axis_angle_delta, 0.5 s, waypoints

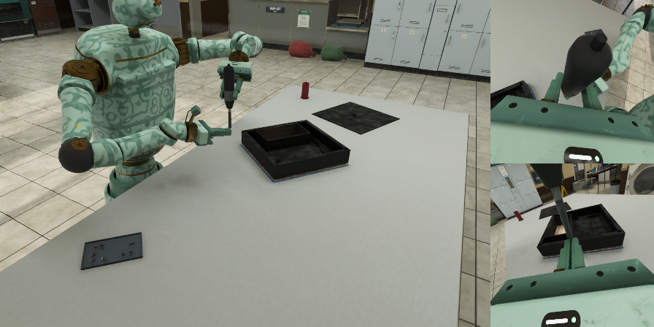R 494 6 908, 56 81 -19, 82 -57 0, 2. L 500 12 1041, 17 -76 -63, -98 -22 0, 35. Base. Camera 1086 -910 1407, -43 75 -50, 87 49 0

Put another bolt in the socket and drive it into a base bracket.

right position: 0.0 0.0 0.1; rotation: 0.20 -0.13 -0.97 0.2; gripper: 0.0
left position: 0.1 0.0 0.0; rotation: -0.01 0.00 1.00 21.9; gripper: 0.0
base: 0.0 0.0 0.0
